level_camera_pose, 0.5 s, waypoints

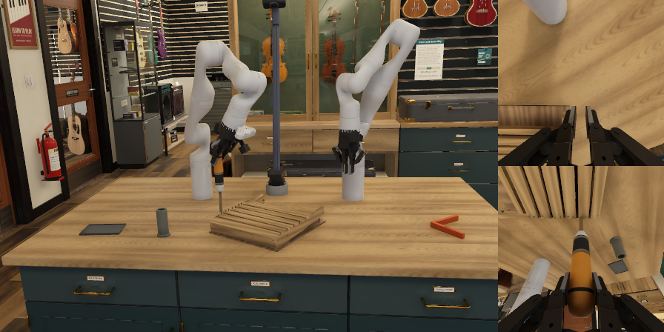R -122 364 1593, -39 86 32, -61 2 -79, 31. L 352 438 1673, -1 100 0, 79 1 -61, 14. Camera 633, -1 24 97, 100 4 0
R470591648461586532439502421031 L588609668499600500579501439014

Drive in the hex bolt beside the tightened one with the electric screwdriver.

R470592649461586533439502421022
